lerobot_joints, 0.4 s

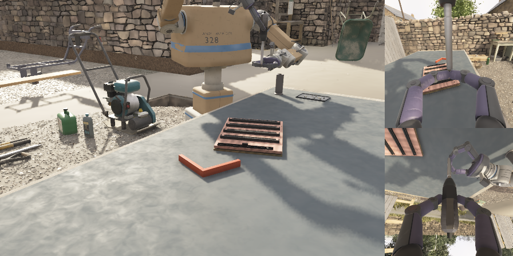R joints 128 11 -94 65 -70 26 16, 526 -44 1122, 35 44 -83, -78 63 1, 22, tips 0 -18 145, 0 21 146. L joints 53 25 -68 95 -1 -8 144, 532 -44 966, 57 -82 0, -82 -57 0, 0, tips 0 7 129, 0 -5 130. Torso joints 416. Base. Camera 1757 -913 1196, -86 39 -33, 41 91 0
{"right_j1.pos": 128.1, "right_j2.pos": 10.9, "right_j3.pos": -94.0, "right_j4.pos": 65.2, "right_j5.pos": -70.5, "right_j6.pos": 25.7, "right_j7.pos": 15.8, "right_grip.pos": 18, "right_thumb_x.pos": 0.0, "right_thumb_y.pos": -18.1, "right_thumb_z.pos": 145.2, "right_index_x.pos": 0.0, "right_index_y.pos": 20.6, "right_index_z.pos": 145.8, "left_j1.pos": 53.2, "left_j2.pos": 24.5, "left_j3.pos": -68.4, "left_j4.pos": 95.5, "left_j5.pos": -0.5, "left_j6.pos": -8.5, "left_j7.pos": 144.4, "left_grip.pos": 0, "left_thumb_x.pos": 0.0, "left_thumb_y.pos": 7.3, "left_thumb_z.pos": 129.5, "left_index_x.pos": 0.0, "left_index_y.pos": -5.1, "left_index_z.pos": 130.2, "t1.pos": 416.0, "forward.pos": 0.0, "left.pos": 0.0, "turn_left.pos": 0.0}

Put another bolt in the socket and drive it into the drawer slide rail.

{"right_j1.pos": 128.2, "right_j2.pos": 10.9, "right_j3.pos": -93.9, "right_j4.pos": 65.2, "right_j5.pos": -70.5, "right_j6.pos": 25.8, "right_j7.pos": 15.7, "right_grip.pos": 6, "right_thumb_x.pos": 0.0, "right_thumb_y.pos": 12.8, "right_thumb_z.pos": 129.3, "right_index_x.pos": 0.0, "right_index_y.pos": -25.5, "right_index_z.pos": 115.8, "left_j1.pos": 53.6, "left_j2.pos": 24.6, "left_j3.pos": -68.1, "left_j4.pos": 96.1, "left_j5.pos": -1.1, "left_j6.pos": -9.2, "left_j7.pos": 144.9, "left_grip.pos": 0, "left_thumb_x.pos": 0.0, "left_thumb_y.pos": 4.4, "left_thumb_z.pos": 128.4, "left_index_x.pos": 0.0, "left_index_y.pos": 1.2, "left_index_z.pos": 126.2, "t1.pos": 416.1, "forward.pos": 0.0, "left.pos": 0.0, "turn_left.pos": 0.0}
